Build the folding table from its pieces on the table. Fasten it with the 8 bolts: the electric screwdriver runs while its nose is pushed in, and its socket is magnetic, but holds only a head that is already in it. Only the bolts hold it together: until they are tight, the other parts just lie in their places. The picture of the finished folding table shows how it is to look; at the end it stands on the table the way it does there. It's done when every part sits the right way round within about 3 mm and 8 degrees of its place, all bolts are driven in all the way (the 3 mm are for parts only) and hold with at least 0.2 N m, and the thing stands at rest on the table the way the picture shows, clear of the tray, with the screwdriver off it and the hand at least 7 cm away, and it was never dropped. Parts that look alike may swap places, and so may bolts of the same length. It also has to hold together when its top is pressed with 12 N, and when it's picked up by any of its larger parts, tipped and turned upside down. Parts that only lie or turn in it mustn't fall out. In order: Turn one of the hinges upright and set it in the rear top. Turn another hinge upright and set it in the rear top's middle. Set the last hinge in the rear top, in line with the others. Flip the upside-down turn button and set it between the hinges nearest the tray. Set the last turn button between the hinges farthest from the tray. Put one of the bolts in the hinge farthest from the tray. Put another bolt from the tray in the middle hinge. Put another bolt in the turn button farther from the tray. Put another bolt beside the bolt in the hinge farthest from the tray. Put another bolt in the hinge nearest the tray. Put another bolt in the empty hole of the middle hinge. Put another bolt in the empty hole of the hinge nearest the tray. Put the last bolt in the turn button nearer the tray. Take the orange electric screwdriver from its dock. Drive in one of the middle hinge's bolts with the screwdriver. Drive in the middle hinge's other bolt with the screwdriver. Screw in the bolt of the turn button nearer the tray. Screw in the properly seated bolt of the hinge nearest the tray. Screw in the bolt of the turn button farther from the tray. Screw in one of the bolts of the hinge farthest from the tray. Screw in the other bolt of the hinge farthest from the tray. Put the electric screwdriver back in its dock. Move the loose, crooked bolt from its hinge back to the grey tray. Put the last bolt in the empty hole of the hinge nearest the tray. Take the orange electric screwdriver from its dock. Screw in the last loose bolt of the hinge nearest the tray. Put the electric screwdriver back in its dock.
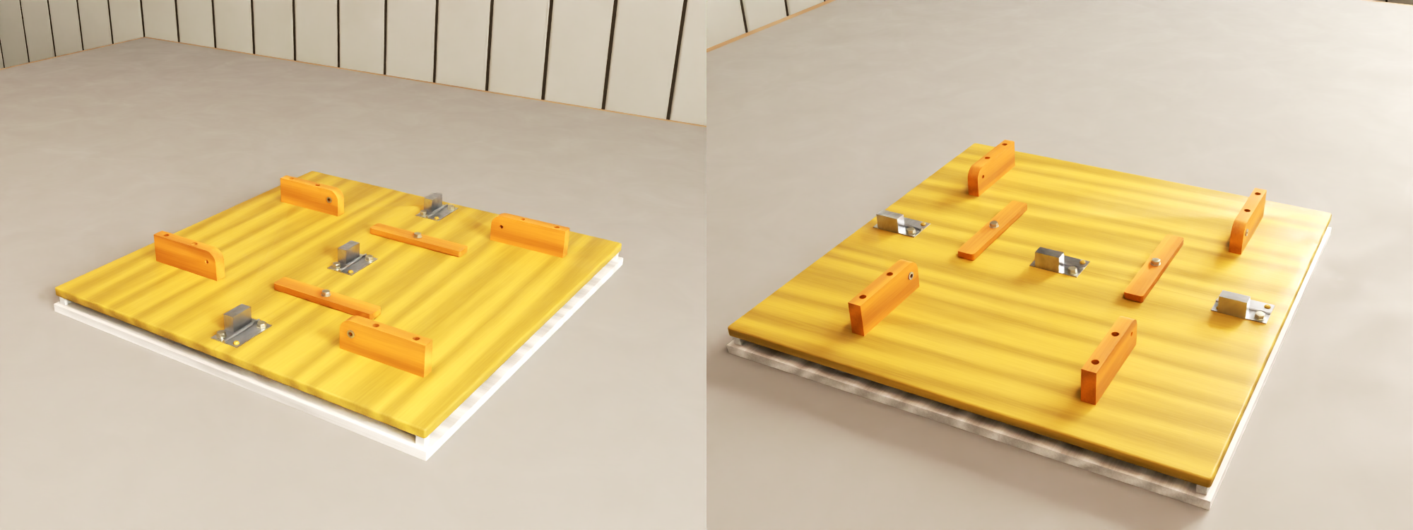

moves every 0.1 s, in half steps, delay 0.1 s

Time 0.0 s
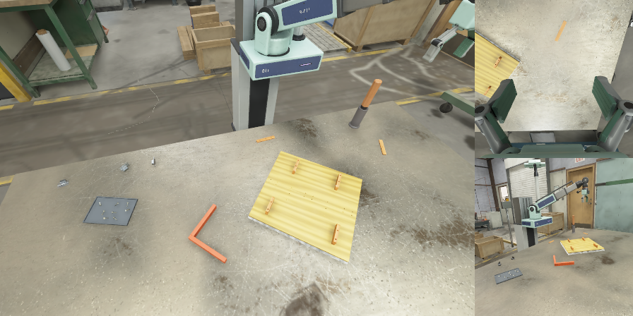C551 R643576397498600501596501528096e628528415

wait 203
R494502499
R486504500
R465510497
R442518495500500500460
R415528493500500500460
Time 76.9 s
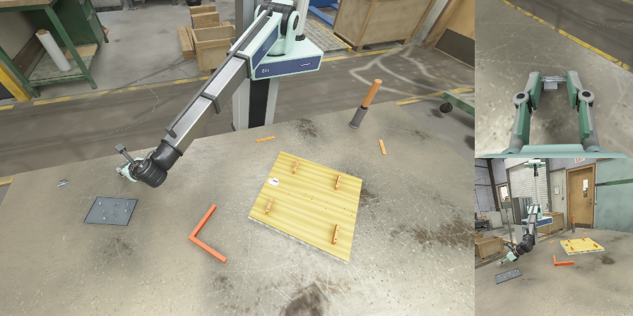C551 R391665373428549549555497584035e446630365

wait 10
R500498500
R500496500498500497500
R498492501493500490500
R497492502487500480500
R495492503478500469500
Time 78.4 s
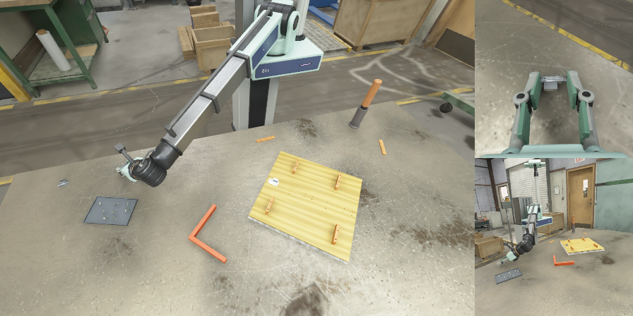C551 R391665373429552548555497584035e445627366

R495494503470500457500
R495496503465500449500
R493496504462500446500
R493498504460500442500
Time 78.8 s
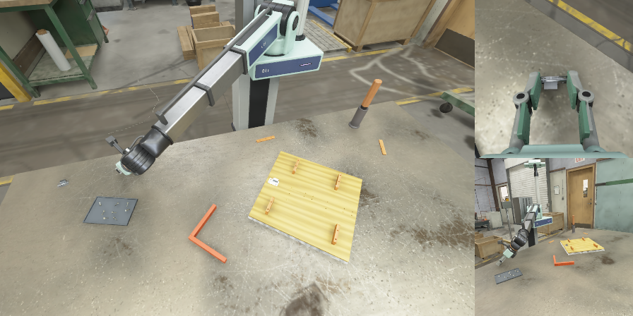C551 R390664374444573538555498584035e436615373

R493498504460500442500
R493500504459500441500
R492502503460500442500
R492504503460500442500
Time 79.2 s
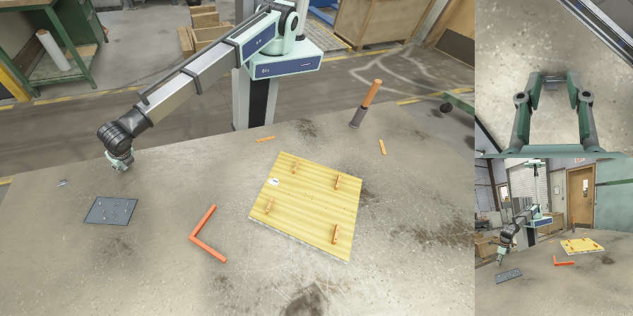C551 R390664374471594520554499584035e421606383

R494504502464500447500
R495504503467500452500
R497506502474500464500
R497506502484500475500
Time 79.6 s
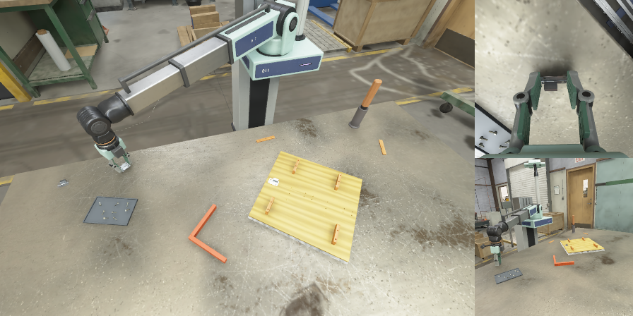C551 R389665374499600501554500584035e406604392

R498506501491500487500
R500506500
hold
hold
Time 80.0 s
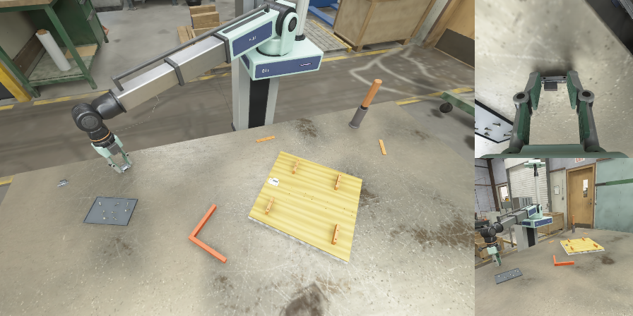C551 R389666375507600495554500584035e403605394

hold
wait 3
R500504500502500499517
hold
hold
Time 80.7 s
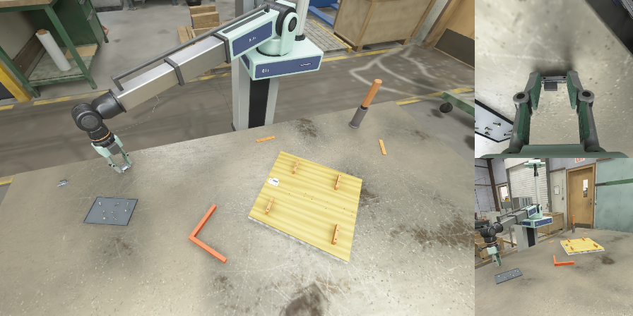C551 R389666375508600495554500584050e403606394

hold
hold
hold
hold
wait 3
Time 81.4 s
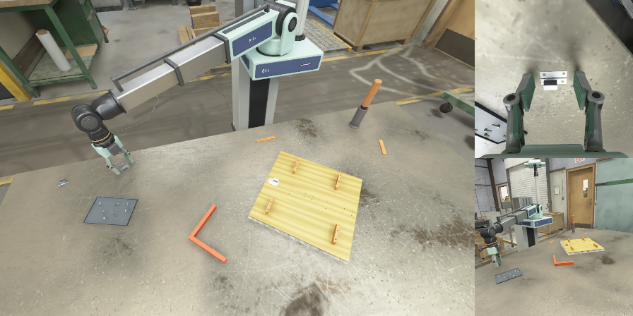C551 R389666375508600495554500584052e403606394

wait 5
R500498500
R501496497502500503500
R503496493504502507500
R505496490504502509500
R505498490505502511500
R505498490505502511500
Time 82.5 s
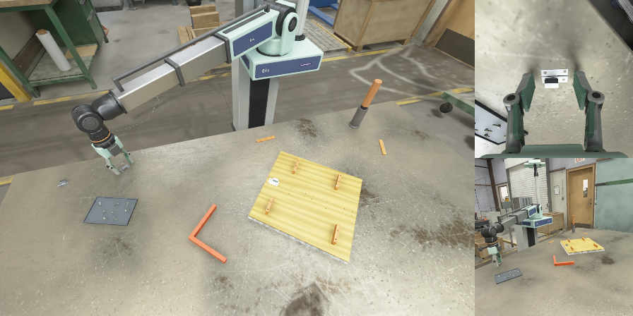C551 R389666374504600497554500584052e406605392

R506500491507500510500
hold
R502500496
hold
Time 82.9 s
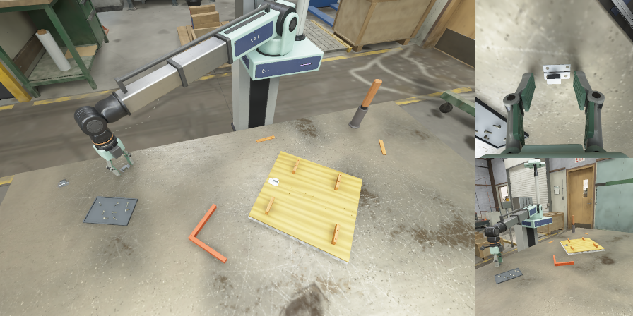C551 R390665372499600500555500584052e408605390

hold
hold
hold
R500500500500500500474
hold
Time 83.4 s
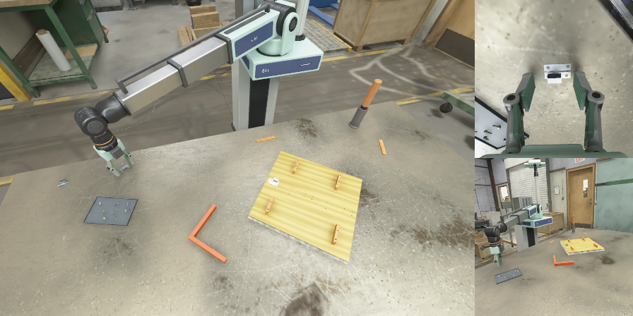C551 R390665372499600500555500584052e408605389

hold
hold
hold
hold
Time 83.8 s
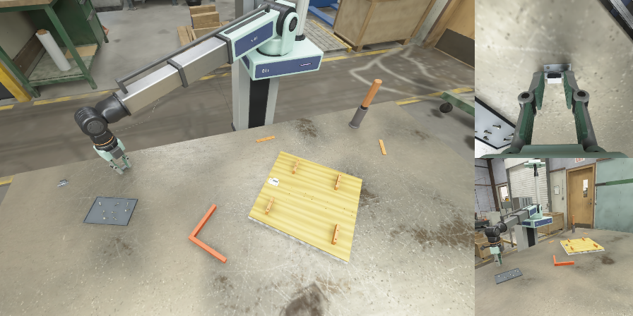C551 R390665372499600500555500584026e408605389

R500502500
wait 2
R500502500
hold
R500504500
hold
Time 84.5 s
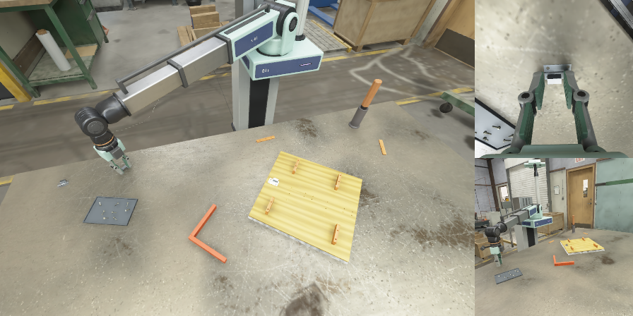C551 R390666372499600500555500584026e408605389

R500504500
R500500500
hold
hold
hold
hold
hold
R500500500500500500486
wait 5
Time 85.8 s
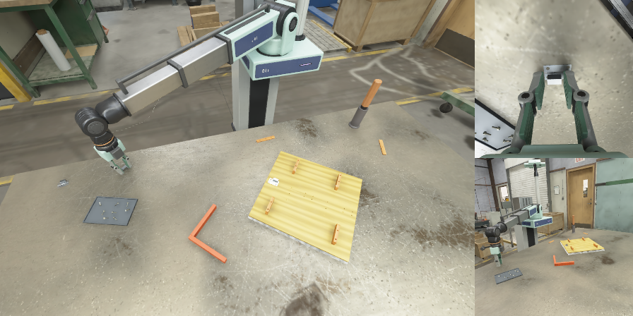C551 R390666372499600500555500584026e408605389

hold
hold
hold
hold
R500500500500500500490
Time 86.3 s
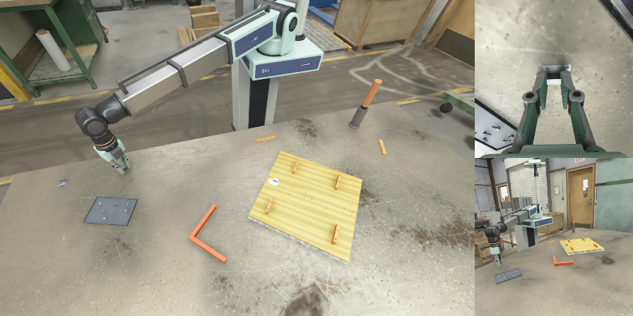C551 R390666372499600500555500584017e408605389

hold
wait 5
R500498500
R500494500
R500488500
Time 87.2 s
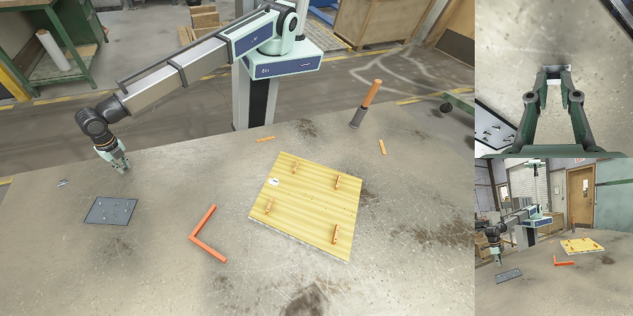C551 R390666372499600500555500584017e408605389

R502482499
R509474499500498500500
R519470497500496500500
R542470492500488500500
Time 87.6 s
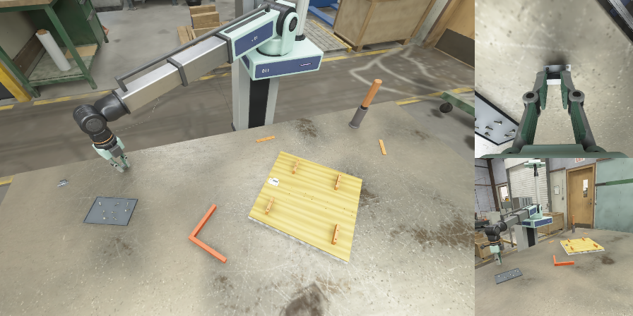C551 R391662372499600500554500584017e409602389

R568472487500480500500
R597476480500472500500
R617480479500468500500
R629482479500464500500
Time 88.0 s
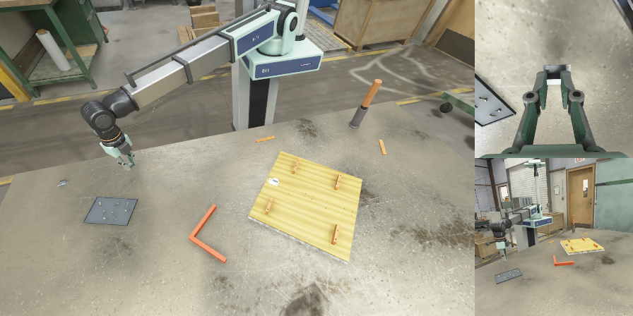C551 R404658369499600500542500591017e422598388

R634484475500462500500
R636486474500460500500
R636488474499460498500
R637490476499460498500
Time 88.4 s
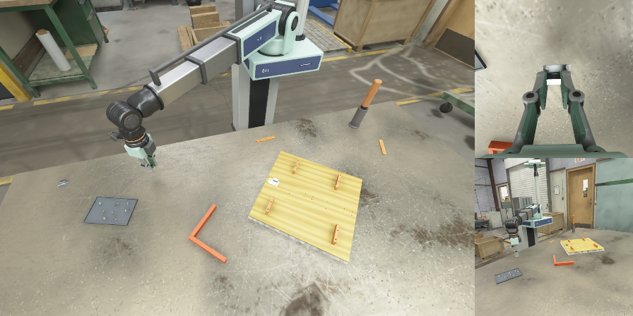C551 R426656365499600500522500598017e442596385

R637492476499460498500
R638492475500462500500
R637492473500462500500
R638490475500462500500
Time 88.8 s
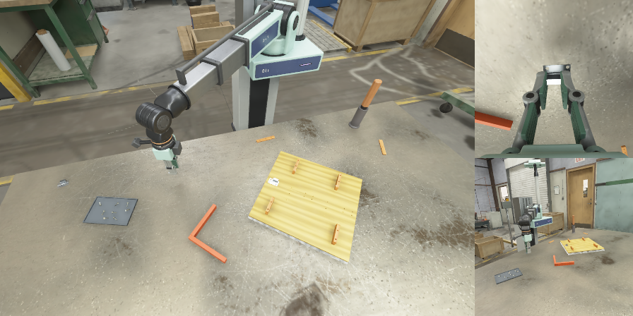C551 R448654361499600500500500600017e462595383

R638492475499460498500
R638492475499460498500
R640494474501460497500
R640494474502460499500
